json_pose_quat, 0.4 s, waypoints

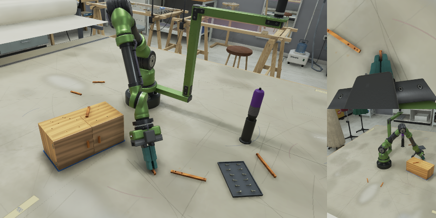R 364 293 778, 31 48 -82, 84 -54 0, 6. Camera 879 607 1348, -75 -42 -51, -52 85 6
{"arm": {"position": [0.364, 0.293, 0.778], "rotation": [0.144, -0.837, -0.456, -0.267], "gripper": 0.006}}

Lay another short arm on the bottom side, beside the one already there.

{"arm": {"position": [0.339, 0.304, 0.813], "rotation": [0.111, -0.859, -0.457, -0.203], "gripper": 0.004}}
